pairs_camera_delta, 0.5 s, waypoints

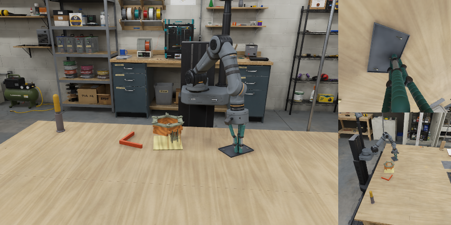R 337 181 1228, 8 98 17, 100 -8 -3, 10. Base. Camera 595, 0 -94 -33

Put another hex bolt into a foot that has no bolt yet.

position x=+0 y=+0 z=+0 grip=-3 | base forward=+0 left=+0 turn_left=+0.0
